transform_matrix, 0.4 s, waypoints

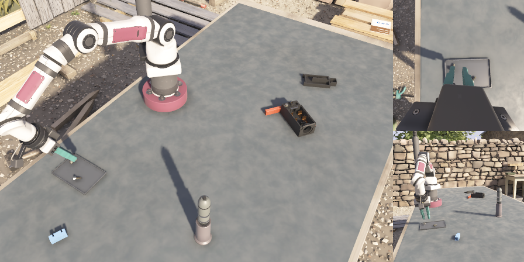R -330 -280 55, 35 24 -91, 63 -77 4, 18. Camera -66 -1007 880, 13 67 -73, 98 -18 0
matrix: 0.693 0.632 0.347 -0.330 0.586 -0.774 0.241 -0.280 0.421 0.036 -0.906 0.055; gripper: 0.018

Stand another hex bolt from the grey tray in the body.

matrix: 0.735 0.598 0.320 -0.343 0.548 -0.801 0.241 -0.274 0.401 -0.002 -0.916 0.055
